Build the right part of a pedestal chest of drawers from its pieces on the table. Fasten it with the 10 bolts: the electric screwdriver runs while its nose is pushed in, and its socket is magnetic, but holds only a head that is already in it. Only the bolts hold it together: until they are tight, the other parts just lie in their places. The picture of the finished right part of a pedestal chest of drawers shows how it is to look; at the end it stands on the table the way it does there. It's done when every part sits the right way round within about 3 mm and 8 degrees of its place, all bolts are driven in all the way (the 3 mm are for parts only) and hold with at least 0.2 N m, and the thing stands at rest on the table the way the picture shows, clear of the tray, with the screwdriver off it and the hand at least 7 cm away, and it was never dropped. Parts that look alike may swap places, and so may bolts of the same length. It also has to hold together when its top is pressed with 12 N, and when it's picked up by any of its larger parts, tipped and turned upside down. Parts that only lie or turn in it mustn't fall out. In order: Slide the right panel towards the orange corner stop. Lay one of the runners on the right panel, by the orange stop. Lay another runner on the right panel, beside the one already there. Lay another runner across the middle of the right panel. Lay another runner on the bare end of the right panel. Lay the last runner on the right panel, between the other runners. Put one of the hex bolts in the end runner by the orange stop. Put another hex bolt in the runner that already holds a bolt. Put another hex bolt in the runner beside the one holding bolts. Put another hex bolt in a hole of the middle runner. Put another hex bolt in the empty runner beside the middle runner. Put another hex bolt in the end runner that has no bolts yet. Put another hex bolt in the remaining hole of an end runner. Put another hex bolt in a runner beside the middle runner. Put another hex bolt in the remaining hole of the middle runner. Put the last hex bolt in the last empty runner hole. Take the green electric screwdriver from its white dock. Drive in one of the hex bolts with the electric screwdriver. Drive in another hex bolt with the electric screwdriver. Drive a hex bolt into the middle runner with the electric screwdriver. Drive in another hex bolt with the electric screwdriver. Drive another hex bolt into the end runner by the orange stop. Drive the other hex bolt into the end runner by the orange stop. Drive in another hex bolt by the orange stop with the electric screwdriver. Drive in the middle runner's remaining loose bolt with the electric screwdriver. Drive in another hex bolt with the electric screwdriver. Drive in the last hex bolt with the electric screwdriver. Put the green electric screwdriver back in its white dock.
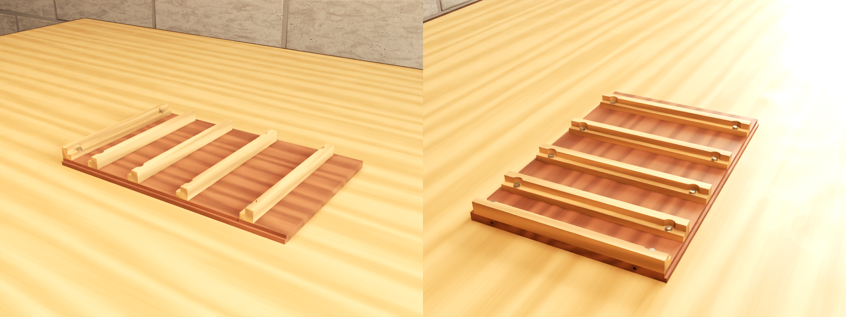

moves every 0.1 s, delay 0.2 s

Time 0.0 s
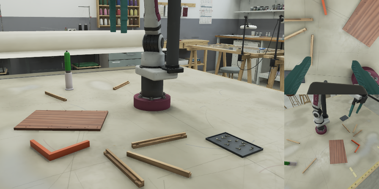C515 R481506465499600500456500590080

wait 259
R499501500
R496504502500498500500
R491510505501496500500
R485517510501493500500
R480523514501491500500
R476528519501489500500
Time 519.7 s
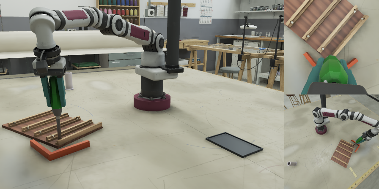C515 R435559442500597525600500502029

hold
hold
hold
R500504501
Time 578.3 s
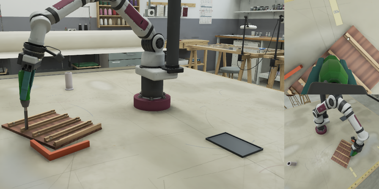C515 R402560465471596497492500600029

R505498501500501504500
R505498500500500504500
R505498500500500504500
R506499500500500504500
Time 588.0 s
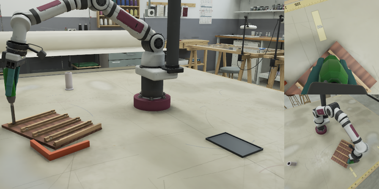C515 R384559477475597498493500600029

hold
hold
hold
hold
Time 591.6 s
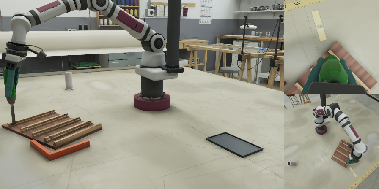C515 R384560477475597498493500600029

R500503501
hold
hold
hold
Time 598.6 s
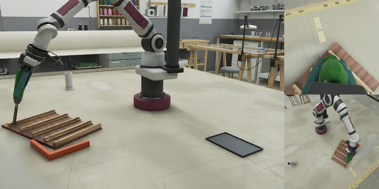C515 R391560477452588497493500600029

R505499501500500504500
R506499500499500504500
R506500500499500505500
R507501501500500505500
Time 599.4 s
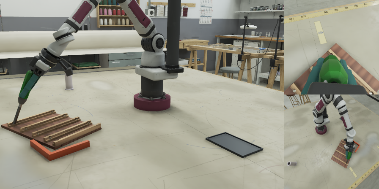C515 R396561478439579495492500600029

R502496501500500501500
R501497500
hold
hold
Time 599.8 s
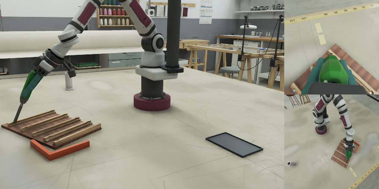C515 R397560478436577495492500600029

R500499500
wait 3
R500499500500500501500
hold
hold
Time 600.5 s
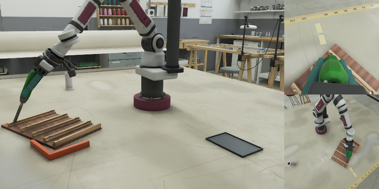C515 R397560478436577495492500600029

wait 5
R501498501
R502496501
R502493505500501499500
R503489513
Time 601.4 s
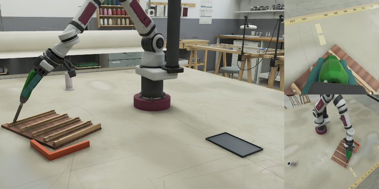C515 R397560478435576495492500600029

R504487524499501498500
R504487535499502496500
R503488544500503495500
R501490550500504495500
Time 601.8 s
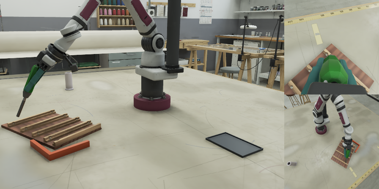C515 R398556484437577495493501600029

R501491554500504495500
R502491554500504495500
R503491553500504495500
R503491555500504495500
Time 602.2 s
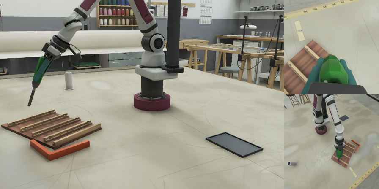C515 R399551507443582497498503600029

R503491557501504495500
R501490556501504495500
R500489555500503495500
R500489554500503496500
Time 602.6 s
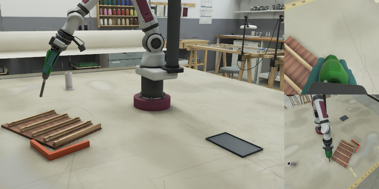C515 R400548528449586499503503600029

R501490554500504496500
R502490554501504495500
R502490553501504495500
R502490552501504495500
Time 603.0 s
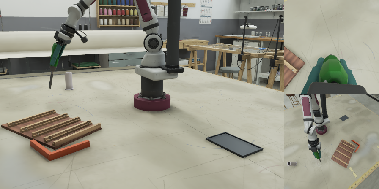C515 R400544551455589500508504600029

R502490552501504495500
R500490553501504496500
R499491554501503496500
R500491555501503495500
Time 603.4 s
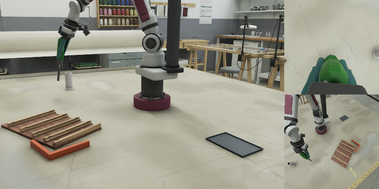C515 R401539577463593502514503599029

R502491554501504495500
R502491553501504496500
R501492551501504496500
R498494548502503497500
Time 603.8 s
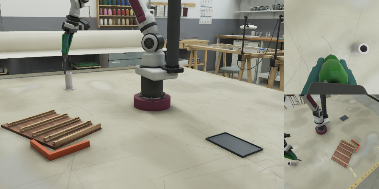C515 R401536597470595503518502598029

R493499540502503498500
R489505529501502499500
R487512520
R489519513501500500500
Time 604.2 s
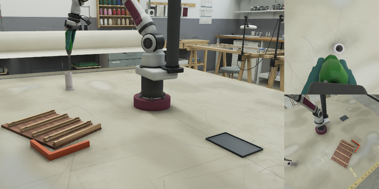C515 R400533617475597505522501597029

R492524508
R496528504
R499531502
R501533501
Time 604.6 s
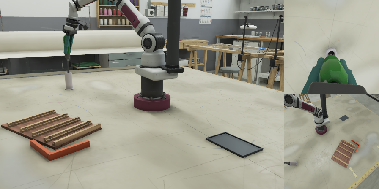C515 R395543623476597506523500597029

R501531500
R500526500
R500519500
R501512500
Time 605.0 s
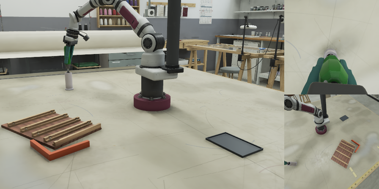C515 R395557624476597506523500597029

R501507499
R500504499
R500502500
R500501500
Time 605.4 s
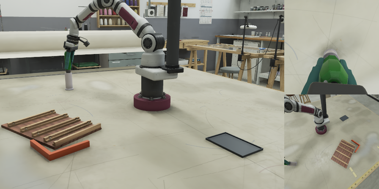C515 R395562624475597506523500597029

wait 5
R500501501500500500527
hold
hold
hold
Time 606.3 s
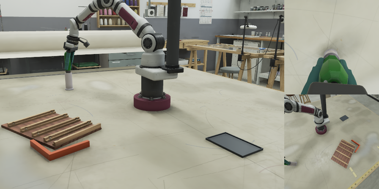C515 R395562624475597506523500597029

hold
hold
hold
R501498499
R503494499
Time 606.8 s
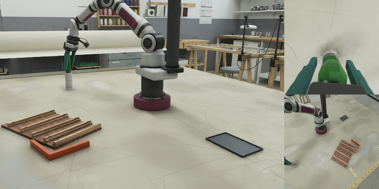C515 R395563624475597506523500597056

R507488498
R510482498
R513476496
R516472494
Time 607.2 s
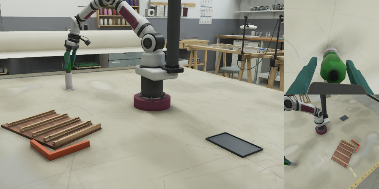C515 R397559623475597506523500597056

R523473494
R531477493
R534482492
R534486491
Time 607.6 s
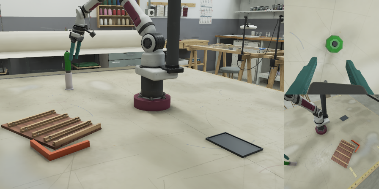C515 R406547621475597506523500597056

R527491492
R517495494
R508497496
R503499499
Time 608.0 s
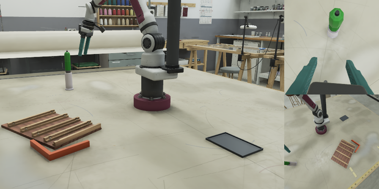C515 R419542618475597506523500597056

hold
hold
hold
hold
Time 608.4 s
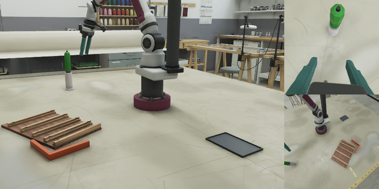C515 R420541617475597506523500597056

hold
hold
hold
hold
